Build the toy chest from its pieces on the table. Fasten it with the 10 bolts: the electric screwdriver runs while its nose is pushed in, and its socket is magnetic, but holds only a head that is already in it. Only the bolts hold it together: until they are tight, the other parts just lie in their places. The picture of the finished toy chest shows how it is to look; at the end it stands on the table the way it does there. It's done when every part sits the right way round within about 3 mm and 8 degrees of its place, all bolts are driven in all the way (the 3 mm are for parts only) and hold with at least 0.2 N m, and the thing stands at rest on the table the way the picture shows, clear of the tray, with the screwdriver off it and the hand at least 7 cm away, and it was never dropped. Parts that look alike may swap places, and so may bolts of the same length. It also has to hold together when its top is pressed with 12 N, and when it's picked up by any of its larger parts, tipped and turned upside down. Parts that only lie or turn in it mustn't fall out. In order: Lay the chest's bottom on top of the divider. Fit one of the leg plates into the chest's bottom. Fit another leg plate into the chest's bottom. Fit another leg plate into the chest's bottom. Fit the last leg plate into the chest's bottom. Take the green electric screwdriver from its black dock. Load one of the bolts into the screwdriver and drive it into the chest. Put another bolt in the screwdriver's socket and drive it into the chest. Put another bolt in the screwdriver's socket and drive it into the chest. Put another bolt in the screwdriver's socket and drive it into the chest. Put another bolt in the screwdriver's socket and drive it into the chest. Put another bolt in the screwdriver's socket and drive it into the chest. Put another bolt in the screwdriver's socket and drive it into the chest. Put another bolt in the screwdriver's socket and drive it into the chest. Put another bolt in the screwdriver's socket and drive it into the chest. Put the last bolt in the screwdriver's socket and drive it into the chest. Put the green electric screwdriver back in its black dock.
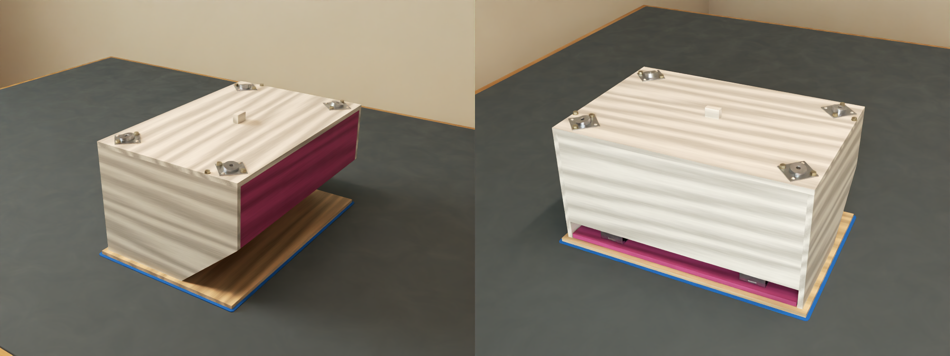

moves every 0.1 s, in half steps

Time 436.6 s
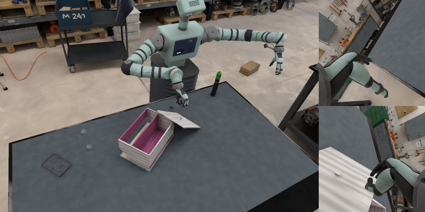C543 R547727492477594473575499434002t514529590i515550592m505536562e463686531 L706698560500600501491499600081t513510603i518411604m503410605e683679649

R543554553471500527500t500494501i499506500e569560476
R541554551471500525500t500498500i500502500
R531554541474500523500t500495501i499505500
R519550528480500518500t500498500i500501500
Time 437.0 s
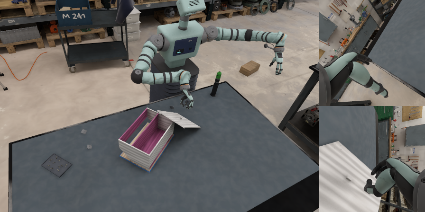C543 R555739501462581455575499434008t514525591i515555592m505536562e477699527 L706699560500600501491499600081t513510603i518411604m503410605e683679649

R506544512486500512500t500497500i500503500
R496540500490500508500i500502500
R488534492
R484526488t500499500
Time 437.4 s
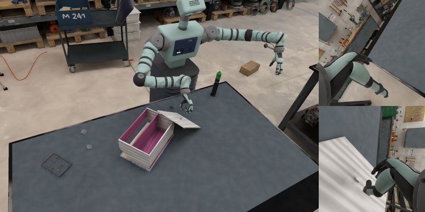C543 R554747501457575450575499434011t514523591i515557592m505536562e481705528 L706698560500600501491499600081t513510603i518411604m503410605e683679649

R488514490
R492508494
R494502498
hold
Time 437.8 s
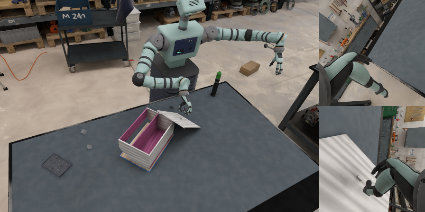C543 R553749499457576450575499434012t514522591i515557592m505536562e479706529 L706698560500600501491499600081t513510603i518411604m503410605e683679649

hold
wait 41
R498502500
R496508500
R494514500500500498500e496498502
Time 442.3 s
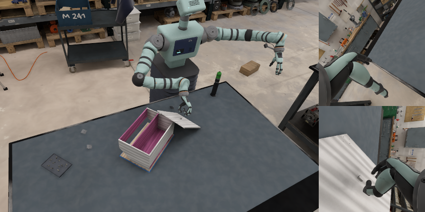C543 R553751499458576450575499434012t514522591i515557592m505536562e479706529 L706698560500600501491499600081t513510603i518411604m503410605e683679649

R492522498500498496500
R492524494
R490522492
R490514490
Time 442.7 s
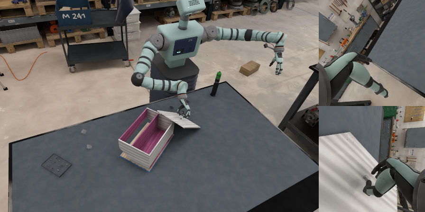C543 R551756498459576450576498435012t514522591i515557592m505536562e478707530 L706698560500600501491499600081t513510603i518411604m503410605e683679649

R492512492
R492510494
R492508496
R492506496
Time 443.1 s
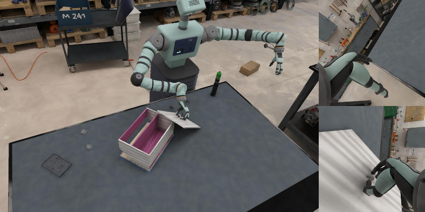C543 R550759496459576450576498435012t514522591i515557592m505536562e477707531 L706698560500600501491499600081t513510603i518411604m503410605e683679649

R494504496
R496504496
R496502498
R494502498
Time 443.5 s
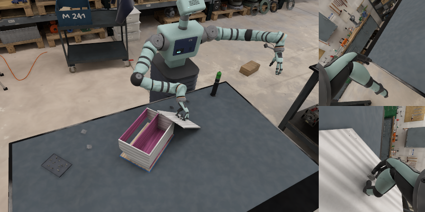C543 R550760496459576450576498435011t514522590i515556591m505536562e476707531 L706698560499600501491499600081t513510603i518411604m503410605e683679649

hold
Ri499501501
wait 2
Rt500501500i499500501
Ri500500501
R496500498t501507498i501494498m500500498
Rt501513495i502488495m500500497
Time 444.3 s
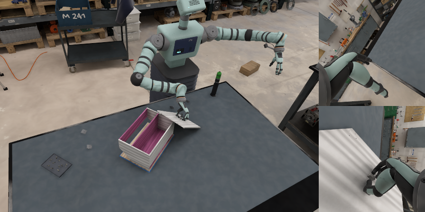C543 R550760495459576450576498435007t515526589i515554590m505536562e476707531 L706699560499600501491499600081t513510603i518411604m503410605e683679649

Rt502516493i503486493
Ri502489495m500500497
Rt501510496m500500497
Ri501491496
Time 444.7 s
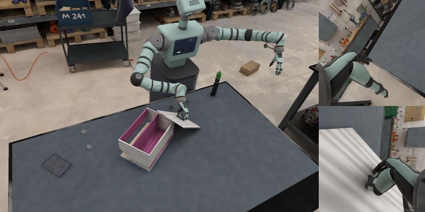C543 R549760495459576450576498435000t515531588i516549589m505537558e476707531 L706698560500600501491499600081t513510603i518411604m503410605e683679649

Rt502511495i502489495m500500497
Rt502512494i503488494
Rm500500497 L496496500
Rt502513493i503487493
hold
Rm500501499
Rm500501499
hold
hold
hold
hold
hold
hold
hold
hold
hold
hold
hold
hold
hold
hold
hold
hold
hold
hold
hold
hold
hold
hold
hold
hold
hold
Ri503487492
hold
hold
hold
hold
hold
hold
hold
hold
hold
hold
hold
hold
hold
hold
hold
hold
hold
hold
hold
hold
Rt502513493
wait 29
R496500500
Ri503487491
R498498500
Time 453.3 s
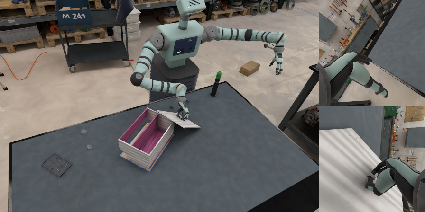C543 R550760495459576450576498435000t515532589i515548590m505538553e476707531 L706698560499600501491499600081t513510603i518411604m503410605e683679649

R498496502
R498496502502500498500
R500494502
R500492504502500498500
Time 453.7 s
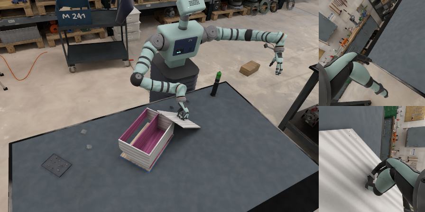C543 R550760496460577451576498435000t515532589i515548590m505538553e476707531 L706698560500600501491499600081t513510603i518411604m503410605e683679649

R500490504504500496500
R500490504504500496500
R500490504504500496500
R502490504506500494500
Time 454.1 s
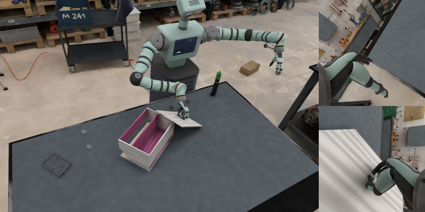C543 R550758496462580454576498435000t515532590i515548590m505538553e475706531 L706698560500600501491499600081t513510603i518411604m503410605e683679649

R502490504506500494500
R500490504506500496500
R498490504506500496500
R498490504506500494500
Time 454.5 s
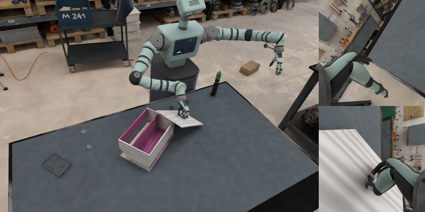C543 R551757497465584457576498435000t515532590i516548590m505538553e474705531 L706698560500600501491499600081t513510603i518411604m503410605e683679649

R500490504506500494500
R500490504506500494500
R500490502506500494500
R498490502506500496500
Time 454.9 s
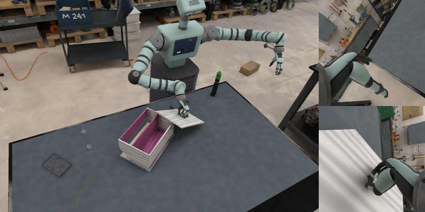C543 R551756497469587461576498435000t515532590i515548590m505538553e473703531 L706698560500600501491499600081t513510603i518411604m503410605e683679649

R498490504506500496500
R500490504506500494500
R500488502506500494500
R500488502506500496500
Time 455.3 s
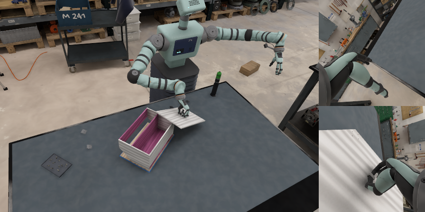C543 R551754498472590465576498435000t515532590i515548590m505538553e472702531 L706698560500600501491499600081t513510603i518411604m503410605e683679649

R500490502506500496500
R498492502506500494500e496488498
R498490502506500494500
R498488502506500496500
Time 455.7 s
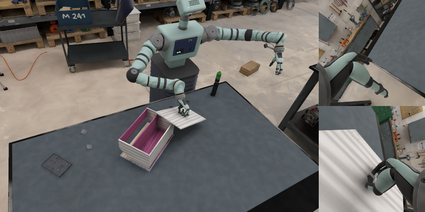C543 R552753498476592470576498435000t515532590i516548590m505538553e470699530 L706698560500600501491499600081t513510603i518411604m503410605e683679649

R498488502506500494500
R498488502506500494500t501512493
R500488504506500496500
R500486502506500496500
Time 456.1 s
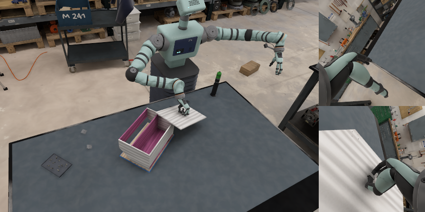C543 R552751498479594474576499434000t515532590i516548590m505538553e469698530 L706698560500600501491499600081t513510603i518411604m503410605e683679649

R500486502506500494500
R498488502506500494500
R498490502506500494500
R498490502506500494500
